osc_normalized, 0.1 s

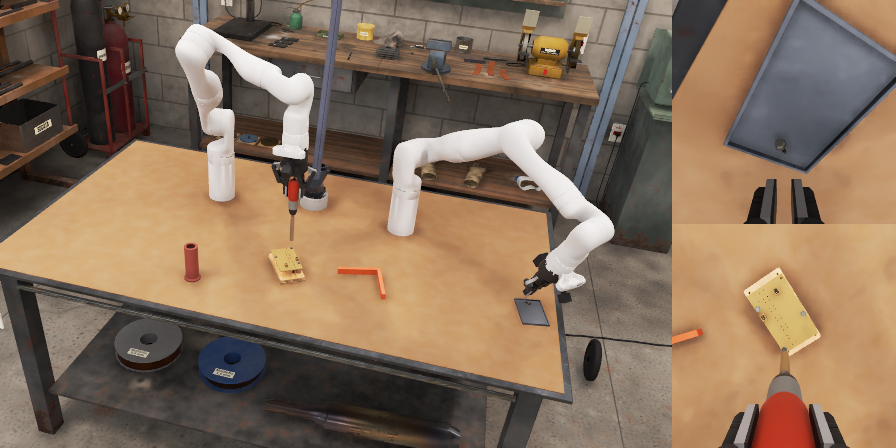R 359 24 246, -1 1 -100, 0 -100 -1, 34. L 350 754 58, -34 -28 -90, 65 -76 0, 10. Camera 1915 461 1125, -84 -16 -52, -23 97 8

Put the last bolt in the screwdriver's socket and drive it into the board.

[0.000, 0.000, 0.000, 0.000, 0.000, 0.000, 0.99, 0.001, 0.000, -0.040, 0.000, 0.000, 0.000, 0.77]
